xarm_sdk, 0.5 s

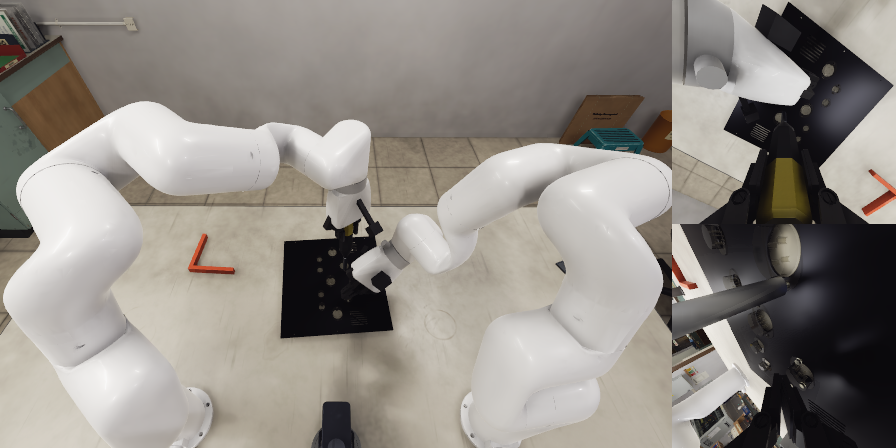R 351 -35 42, -26 70 -67, -14 -71 -69, 6. L 438 -24 198, 0 0 -100, -60 80 0, 33. Camera -82 0 806, 66 0 -75, 0 -100 0
right.set_servo_cartesian([351.4, -35.4, 42.2, -134.2, 16.3, 4.8])
right.set_gripper_position(54)
left.set_servo_cartesian([437.9, -24.2, 197.6, 179.7, -0.1, -143.5])
left.set_gripper_position(314)

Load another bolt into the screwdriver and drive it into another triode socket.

right.set_servo_cartesian([350.2, -34.8, 38.5, -134.5, 16.8, 4.6])
left.set_servo_cartesian([438.3, -24.6, 191.2, 179.7, -0.1, -143.4])
left.set_gripper_position(1)
